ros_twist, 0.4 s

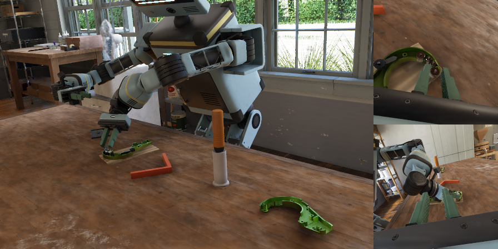R 497 -229 944, 0 100 0, 100 0 0, 26. L 562 -7 803, 70 35 -62, 46 -89 2, 22. Base. Camera 1262 1144 1264, -67 -68 -30, -70 71 -7

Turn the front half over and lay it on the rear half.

right_twist: {linear: {x: 0.000, y: 0.000, z: 0.000}, angular: {x: 0.00, y: 0.00, z: 0.00}}
right_gripper: {position: 0.025}
left_twist: {linear: {x: 0.000, y: 0.044, z: 0.175}, angular: {x: 0.03, y: 0.07, z: -0.05}}
left_gripper: {position: 0.022}
cmd_vel: {linear: {x: 0.000, y: 0.000}, angular: {z: 0.000}}
